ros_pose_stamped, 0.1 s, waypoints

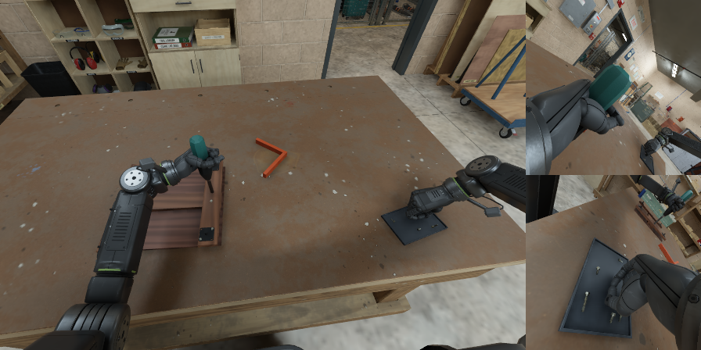R 426 -486 0, 0 1 -100, 8 100 1, 0, tips 15 33 89, 16 45 90, 6 38 53, -8 35 48, -18 35 43. L 554 38 184, -26 -96 0, -96 26 -8, 0, tips 13 -38 97, 19 -20 92, 6 -34 63, -8 -32 62, -19 -31 61. Base. Camera 128 -11 598, 65 -8 -75, -12 -99 0
right_pose: {position: {x: 0.4261, y: -0.4864, z: -0.0005}, orientation: {x: 0.041, y: 0.999, z: 0.006, w: 0.000}}
right_gripper: {position: 0.0000}
right_thumb: {thumb_x: 0.0147, thumb_y: 0.0334, thumb_z: 0.0892}
right_index: {index_x: 0.0159, index_y: 0.0446, index_z: 0.0904}
right_middle: {middle_x: 0.0058, middle_y: 0.0378, middle_z: 0.0526}
right_ring: {ring_x: -0.0082, ring_y: 0.0351, ring_z: 0.0477}
right_little: {little_x: -0.0182, little_y: 0.0349, little_z: 0.0431}
left_pose: {position: {x: 0.5535, y: 0.0378, z: 0.1844}, orientation: {x: 0.404, y: -0.579, z: 0.452, w: 0.544}}
left_gripper: {position: 0.0000}
left_thumb: {thumb_x: 0.0135, thumb_y: -0.0383, thumb_z: 0.0973}
left_index: {index_x: 0.0186, index_y: -0.0200, index_z: 0.0924}
left_middle: {middle_x: 0.0058, middle_y: -0.0336, middle_z: 0.0629}
left_ring: {ring_x: -0.0083, ring_y: -0.0324, ring_z: 0.0622}
left_little: {little_x: -0.0187, little_y: -0.0312, little_z: 0.0609}
base: {forward: 0.0000, left: 0.0000, turn_left: 0.000}

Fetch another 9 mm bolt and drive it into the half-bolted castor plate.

right_pose: {position: {x: 0.4249, y: -0.4913, z: 0.0038}, orientation: {x: 0.049, y: 0.999, z: 0.003, w: 0.001}}
right_gripper: {position: 0.0003}
right_thumb: {thumb_x: 0.0148, thumb_y: 0.0354, thumb_z: 0.0881}
right_index: {index_x: 0.0159, index_y: 0.0425, index_z: 0.0892}
right_middle: {middle_x: 0.0058, middle_y: 0.0378, middle_z: 0.0536}
right_ring: {ring_x: -0.0082, ring_y: 0.0356, ring_z: 0.0472}
right_little: {little_x: -0.0178, little_y: 0.0342, little_z: 0.0437}
left_pose: {position: {x: 0.5537, y: 0.0377, z: 0.1791}, orientation: {x: 0.404, y: -0.570, z: 0.453, w: 0.554}}
left_thumb: {thumb_x: 0.0222, thumb_y: -0.0534, thumb_z: 0.0903}
left_index: {index_x: 0.0224, index_y: -0.0027, index_z: 0.0746}
left_middle: {middle_x: 0.0058, middle_y: -0.0342, middle_z: 0.0590}
left_ring: {ring_x: -0.0087, ring_y: -0.0339, ring_z: 0.0550}
left_little: {little_x: -0.0180, little_y: -0.0332, little_z: 0.0502}
base: {forward: 0.0001, left: 0.0008, turn_left: -0.001}
